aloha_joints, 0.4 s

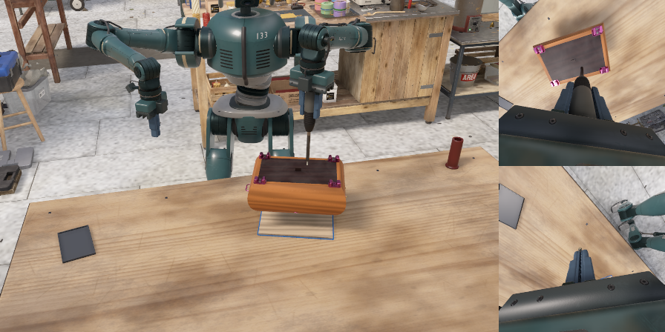R joints 117 53 -116 105 -76 83 155, 450 -261 272, 0 -1 -100, -95 31 0, 2. L joints 111 29 -94 62 104 -104 2, 563 212 400, 0 -1 -100, 54 84 -1, 32. Torso joints 415. Base. Camera 1807 141 994, -85 -7 -53, -7 100 -3
[1.937, 0.500, -1.638, 1.078, 1.814, -1.817, 0.033, 0.29, 2.043, 0.924, -2.023, 1.828, -1.319, 1.441, 2.708, 0.01, 0.415, 0.000, 0.000, 0.000]

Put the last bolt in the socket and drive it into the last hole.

[1.884, 0.418, -1.653, 0.696, 1.723, -1.816, -0.281, 0.00, 2.043, 0.925, -2.024, 1.830, -1.319, 1.441, 2.708, 0.00, 0.415, 0.000, 0.000, 0.000]
